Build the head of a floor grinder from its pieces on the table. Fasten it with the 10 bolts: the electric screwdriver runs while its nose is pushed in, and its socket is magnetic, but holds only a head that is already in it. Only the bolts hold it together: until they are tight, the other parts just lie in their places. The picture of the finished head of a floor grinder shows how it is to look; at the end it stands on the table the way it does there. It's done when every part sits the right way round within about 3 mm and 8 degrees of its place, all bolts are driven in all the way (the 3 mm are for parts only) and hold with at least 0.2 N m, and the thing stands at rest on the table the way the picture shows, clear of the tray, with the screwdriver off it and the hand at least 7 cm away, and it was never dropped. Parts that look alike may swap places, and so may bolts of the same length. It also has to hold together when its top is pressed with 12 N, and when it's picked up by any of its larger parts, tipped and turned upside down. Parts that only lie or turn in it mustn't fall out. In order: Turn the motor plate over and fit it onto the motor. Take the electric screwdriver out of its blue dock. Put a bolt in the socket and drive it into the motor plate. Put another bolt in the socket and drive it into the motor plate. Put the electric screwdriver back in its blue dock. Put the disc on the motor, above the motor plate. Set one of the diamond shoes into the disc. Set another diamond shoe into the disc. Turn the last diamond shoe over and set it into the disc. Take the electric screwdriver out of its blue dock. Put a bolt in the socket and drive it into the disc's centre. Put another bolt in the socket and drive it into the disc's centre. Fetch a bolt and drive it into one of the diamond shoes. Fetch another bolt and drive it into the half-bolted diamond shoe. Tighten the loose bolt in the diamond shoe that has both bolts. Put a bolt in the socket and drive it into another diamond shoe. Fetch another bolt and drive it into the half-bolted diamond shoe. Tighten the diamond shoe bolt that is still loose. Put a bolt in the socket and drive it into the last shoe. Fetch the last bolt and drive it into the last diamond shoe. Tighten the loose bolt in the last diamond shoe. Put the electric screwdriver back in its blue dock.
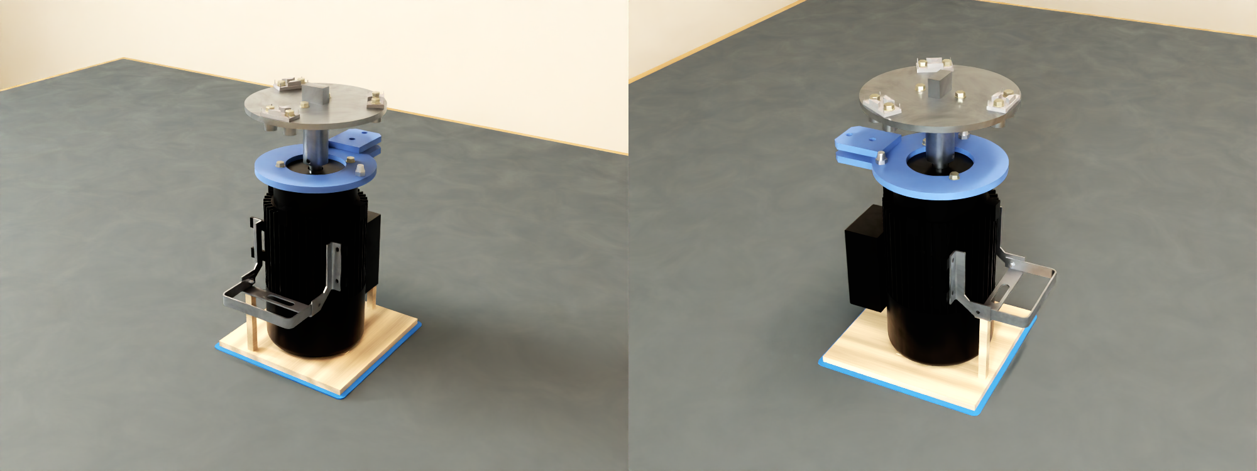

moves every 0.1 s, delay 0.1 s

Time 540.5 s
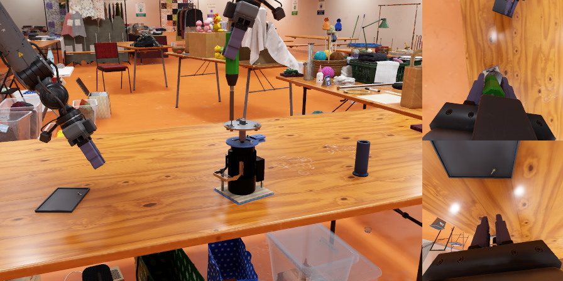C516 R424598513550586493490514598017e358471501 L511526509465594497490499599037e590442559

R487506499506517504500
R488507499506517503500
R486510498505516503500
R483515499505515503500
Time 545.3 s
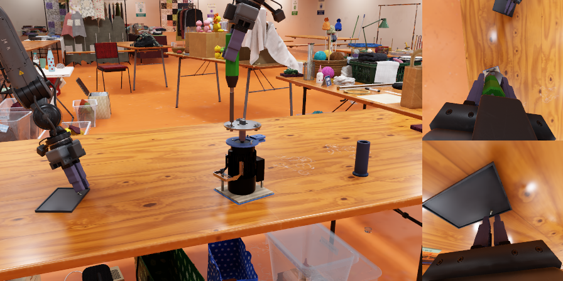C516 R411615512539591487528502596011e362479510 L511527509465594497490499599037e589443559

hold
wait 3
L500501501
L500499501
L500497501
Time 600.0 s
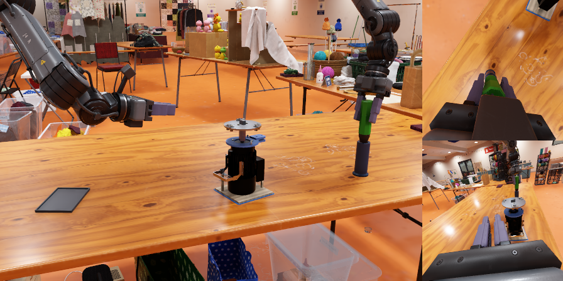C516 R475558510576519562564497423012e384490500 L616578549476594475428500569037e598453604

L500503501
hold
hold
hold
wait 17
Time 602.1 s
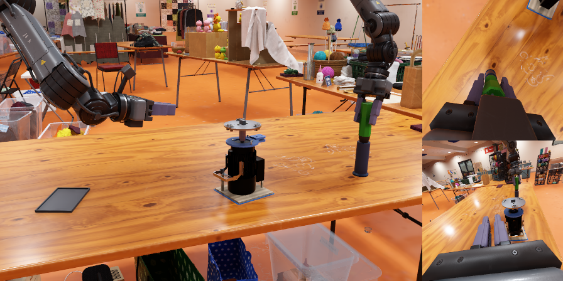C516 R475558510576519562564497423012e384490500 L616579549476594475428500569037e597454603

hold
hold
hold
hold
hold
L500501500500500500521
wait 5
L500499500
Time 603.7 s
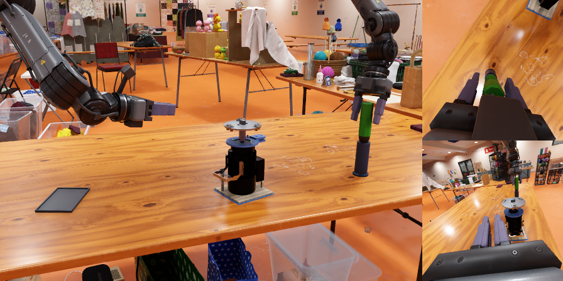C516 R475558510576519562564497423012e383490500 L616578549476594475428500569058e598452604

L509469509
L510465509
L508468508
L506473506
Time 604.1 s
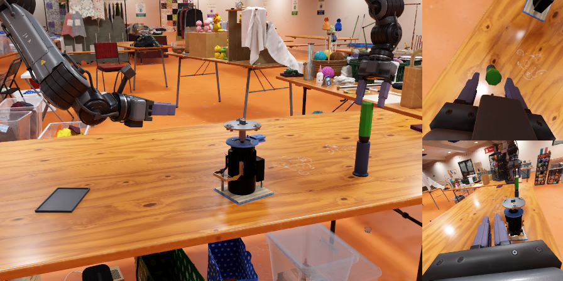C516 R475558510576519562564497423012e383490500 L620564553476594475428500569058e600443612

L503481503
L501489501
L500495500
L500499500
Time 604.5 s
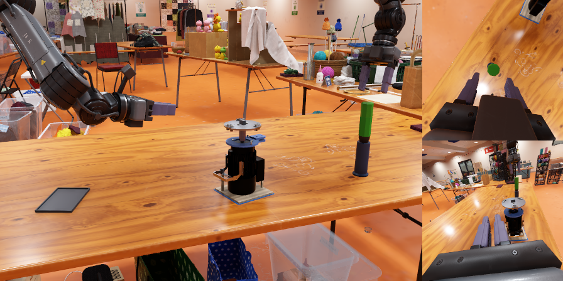C516 R475558510576519562564497423012e383490500 L622556555476594475428500569058e601438617

hold
hold
hold
L500500500
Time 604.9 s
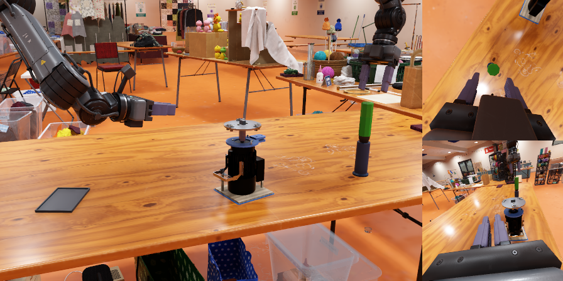C516 R475558510576519562564497423012e383490500 L622555555476594475428500569058e601438617

hold
hold
hold
hold
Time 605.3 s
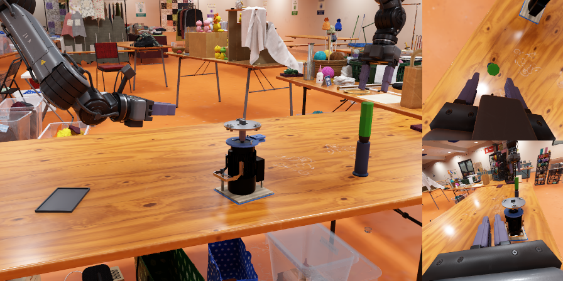C516 R475558510576519562564497423012e383490500 L622555555476594475428500569058e601438617

hold
hold
hold
hold
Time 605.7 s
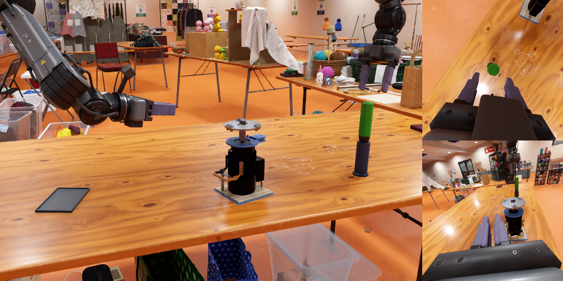C516 R475558510576519562564497423012e383490500 L622555555476594475428500569058e601438617

done
